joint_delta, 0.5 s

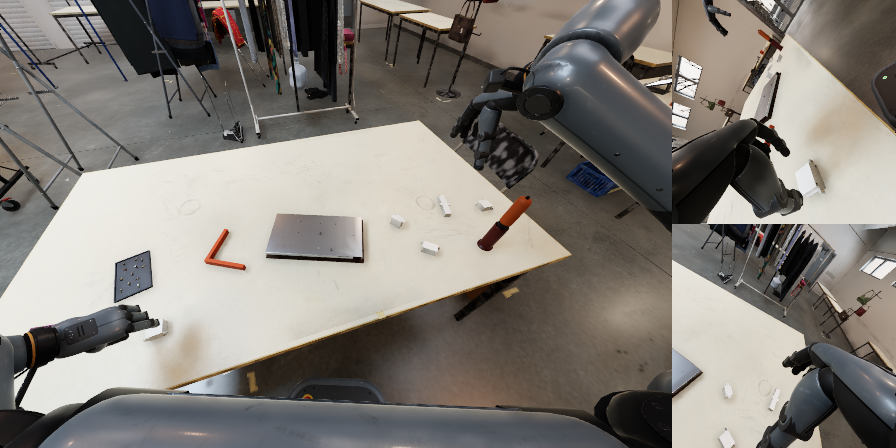R joints 43 74 -18 124 66 -90 50, 560 -260 378, 0 0 -100, 100 0 0, 96, tips 17 -13 122, 29 106 123, 6 107 125, -18 107 121. L joints -38 15 46 129 81 -87 -89, 255 473 75, 32 12 -94, -55 83 -8, 31, tips 17 -14 124, 26 -79 125, 6 -44 75, -13 -40 66. Torso joints 646. Base. Camera 126 3 636, 64 2 -77, 4 -100 0

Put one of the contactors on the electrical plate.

Rt500500500i500500500m500500500r500500500 L500480489492489522470500t500500500i500500500m500500500r500500500
